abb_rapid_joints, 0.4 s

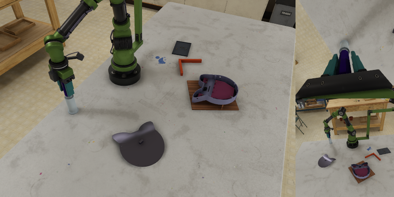R joints 53 15 -57 119 -1 62 -31, -81 -330 131, 0 -2 -100, 97 -24 0, 40. Camera 542 -841 811, -31 64 -70, 90 44 1
MoveAbsJ [53.0,15.0,-56.7,119.1,-0.8,61.7,-31.4], vmax, fine, tool0;
g_MoveTo 40.3;

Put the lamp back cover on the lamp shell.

MoveAbsJ [52.7,14.4,-57.0,118.9,-1.5,62.2,-31.1], vmax, fine, tool0;
g_MoveTo 55.5;
